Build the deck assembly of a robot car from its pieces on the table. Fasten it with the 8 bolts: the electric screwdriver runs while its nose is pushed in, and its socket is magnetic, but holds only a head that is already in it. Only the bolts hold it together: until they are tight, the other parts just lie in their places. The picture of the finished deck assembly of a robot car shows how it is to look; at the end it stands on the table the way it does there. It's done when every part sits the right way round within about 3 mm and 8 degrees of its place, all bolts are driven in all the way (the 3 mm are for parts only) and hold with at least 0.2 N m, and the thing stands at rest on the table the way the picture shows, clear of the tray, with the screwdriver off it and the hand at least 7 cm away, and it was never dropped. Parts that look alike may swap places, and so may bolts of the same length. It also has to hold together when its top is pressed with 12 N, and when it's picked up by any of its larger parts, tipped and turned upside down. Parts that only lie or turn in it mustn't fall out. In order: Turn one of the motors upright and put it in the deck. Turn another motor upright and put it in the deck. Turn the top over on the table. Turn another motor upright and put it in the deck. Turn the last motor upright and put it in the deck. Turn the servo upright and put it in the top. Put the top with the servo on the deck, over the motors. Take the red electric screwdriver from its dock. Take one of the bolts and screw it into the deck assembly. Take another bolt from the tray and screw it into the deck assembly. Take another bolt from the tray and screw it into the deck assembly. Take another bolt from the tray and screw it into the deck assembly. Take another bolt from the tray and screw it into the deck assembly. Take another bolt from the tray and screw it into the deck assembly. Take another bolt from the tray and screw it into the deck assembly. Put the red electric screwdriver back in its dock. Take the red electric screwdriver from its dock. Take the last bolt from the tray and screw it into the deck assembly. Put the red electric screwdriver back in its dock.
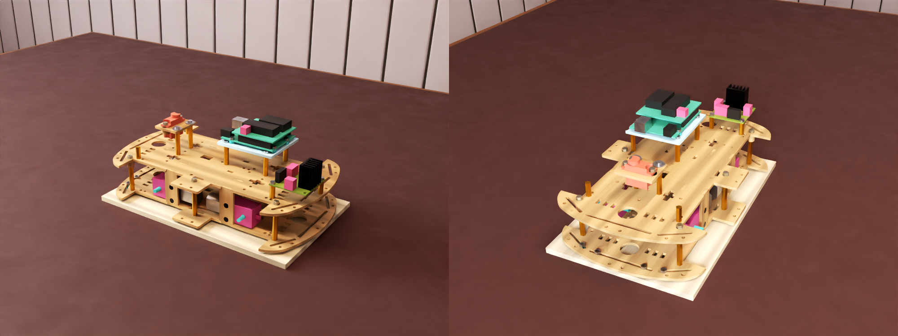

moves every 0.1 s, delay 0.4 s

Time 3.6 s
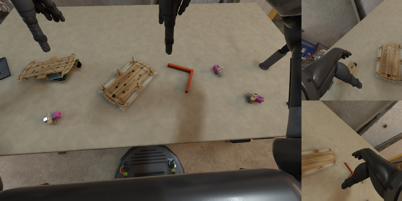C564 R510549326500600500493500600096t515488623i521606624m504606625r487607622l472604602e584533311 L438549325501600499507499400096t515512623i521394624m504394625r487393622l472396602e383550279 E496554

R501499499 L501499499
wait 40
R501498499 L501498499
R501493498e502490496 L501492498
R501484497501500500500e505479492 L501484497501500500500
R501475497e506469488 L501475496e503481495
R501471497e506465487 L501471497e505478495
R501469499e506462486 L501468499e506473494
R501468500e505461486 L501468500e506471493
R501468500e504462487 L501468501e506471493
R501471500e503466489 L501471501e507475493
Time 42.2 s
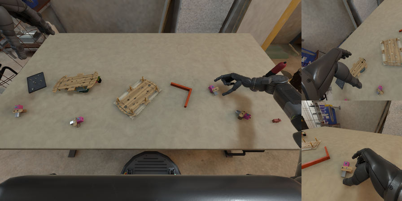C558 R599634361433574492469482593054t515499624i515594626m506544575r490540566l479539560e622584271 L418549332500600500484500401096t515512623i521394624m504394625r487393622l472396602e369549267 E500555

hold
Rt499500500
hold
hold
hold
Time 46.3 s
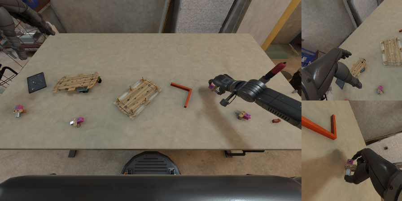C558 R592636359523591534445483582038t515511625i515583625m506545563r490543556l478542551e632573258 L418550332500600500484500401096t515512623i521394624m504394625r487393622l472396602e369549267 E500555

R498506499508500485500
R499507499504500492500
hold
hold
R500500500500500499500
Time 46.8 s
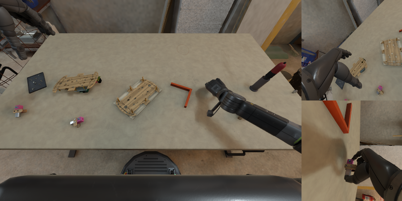C558 R592639359554568550440489579038t515512625i515583625m506545563r490543556l478542551e628584257 L418550332500600500484500401096t515512623i521394624m504394625r487393622l472396602e369549267 E500555

hold
hold
hold
hold
hold
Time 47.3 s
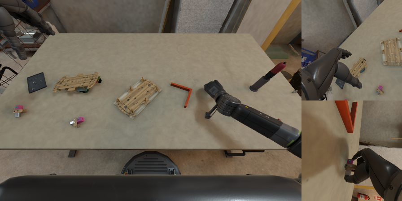C558 R592641359558564551440491579038t515512625i515583625m506545563r490543556l478542551e626588256 L418550332500600500484500401096t515512623i521394624m504394625r487393622l472396602e369549267 E500555

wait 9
Rt500518498
hold
hold
hold
hold
Rt501516498i502485499
Rt500507500i501494500
Rt500499500i499500500
Ri499501500
Rt500498500i500502500
Rt500498500i500502500
Rt500495500i500504500m500500501
Rt500491500i500509500m500499505r500499502l500499501
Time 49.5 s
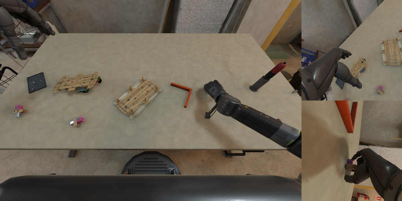C558 R592641359558564551440491579039t515510625i515584625m506545563r490543556l478542551e626588257 L418550332500600500484500401096t515512623i521394624m504394625r487393622l472396602e369549267 E500555

Rt500491500m500500506r500498506l501498505
Rm500500506r500499504l500499504
Rm500500506r500497504l501498504
Rr500498504l500499504
hold
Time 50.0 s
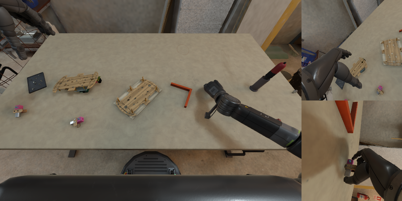C558 R592641359558564551440491579048t515504625i514591626m506544565r490543556l478542551e626588257 L418550332500600500484500401096t515512623i521394624m504394625r487393622l472396602e369549267 E500555

Rm500500501l500500502
Rr500501501
Rr500501501
Rm500500501r500501501l500500501
hold
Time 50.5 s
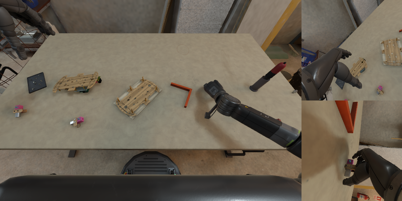C558 R592641359558564551440491579056t515498625i515595625m506544573r490539564l478539558e626588257 L418550332500600500484500401096t515512623i521394624m504394625r487393622l472396602e369549267 E500555

Rr500500501
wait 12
R497494497t500502500i501498500
R492484492t500506501i501493501m500500498r500500498l501500498
R491476491500501501500t500517501i501483501m500500497r500500497l501500497
R495476494500503502500t501530498i502470498m500500497r500500497
R500480498500509506500t502528497i502473497m500500497r500500497l501500497
R503486501501518512500t500492499i499510499m500500503r500500502l500500502
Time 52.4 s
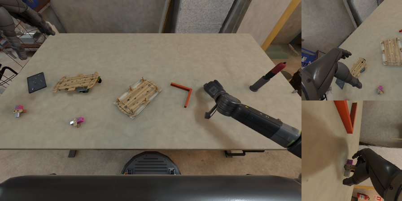C558 R591640358558564551440491579054t515499625i515593626m506544574r490540566l478539560e626587256 L418550332500600500484500401096t515512623i521394624m504394625r487393622l472396602e369549267 E500555

R504490503501525517500t499484501i498517501m500500502r500500502
R504493503501527519500t498484500i498517500m500500502r500501503
R505493503501527519500t499500500i499499500m500500501r500500502
R506494503500527518500t500500499i500501500r500500501
R506493503500528518500t500502500i500498500
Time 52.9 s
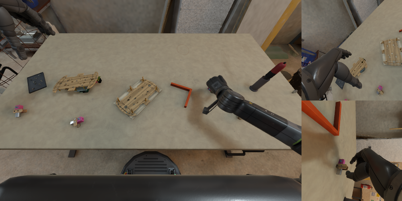C558 R590630356558570541456484588025t516520625i516575625m506544573r490540564l479539558e627586257 L418550332500600500484500401096t515512623i521394624m504394625r487393622l472396602e369549267 E500555

R506494502500528518500
R507494502501527518500t500503500i500498500
R508494502501527519500t501510499i501491499m500500499r500500499l500500499
R508493501501528519500t501520497i502481497m500500497r500500497l500500498
R508494501500527518500t502530492i503471492l501500497
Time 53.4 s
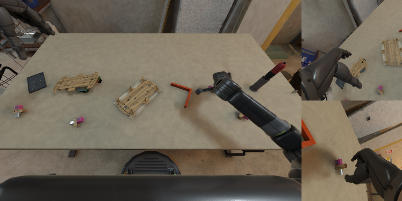C558 R592627357545588516509477597035t515513624i515581625m506544574r490540566l479539559e620595263 L418550332500600500484500401096t515512623i521394624m504394625r487393622l472396602e369549267 E500555

R508494501500527518500t501520495i502481495m500500497r500500497l501501497
R508494501500527518500t499485503i498514503m500500502r500500502l500500502
R507496500500522515500i497521506r500500502l500500502e490503510
hold
R502499499501503502500t500494501m500500502r500500502l500500502
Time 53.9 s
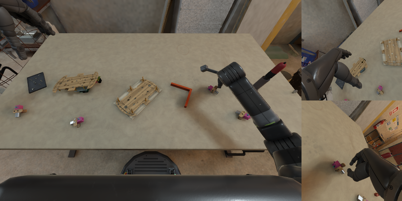C558 R595625358517599502559488580000t516539619i517555620m506544571r490540563l479539557e612601269 L418550332500600500484500401096t515512623i521394624m504394625r487393622l472396602e369549266 E500555

R500499499i500501500m500500501 L500499499
Rl500500501
hold
hold
hold
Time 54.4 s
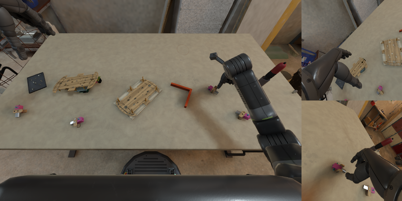C558 R597624358500600500578500563025t515519624i515574625m506544574r490540566l479539559e608603273 L418550332500600500484500401096t515512623i521394624m504394625r487393622l472396602e369549266 E500555

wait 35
R500500500t500501500i500499500
R497506503
R493514507500501500500
R492518508
R494518506t500501500i500499500
R497517503t500504499i500496499m500500499r500500499l500500499
R500516500t500501500i500499500m500500501l500500499
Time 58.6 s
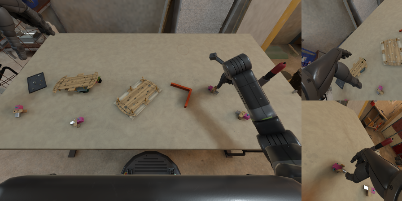C558 R597625358500600500578500563024t515520624i515574625m506544574r490540566l479539560e607603273 L418550332500600500484500401096t515512623i521394624m504394625r487393622l472396602e369549266 E500555

R501511499m500500501l500500501
Rl500500501
Rr500500501
hold
hold
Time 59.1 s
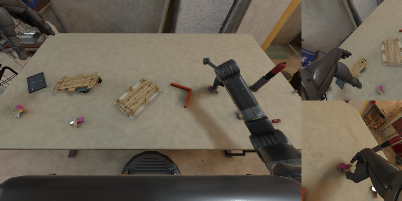C558 R594634361500600500578500562020t515522624i515571625m506543574r490540566l479539559e604606273 L418550332500600500484500401096t515512623i521394624m504394625r487393622l472396602e369549266 E500555

hold
Rt500504500i500496500
Rt500505500i500495500
Rt500505500i500495500
Rt500504500i500495500
Rt500504500i500495500
Rt500504500i500495500
Rt499500500i500499500
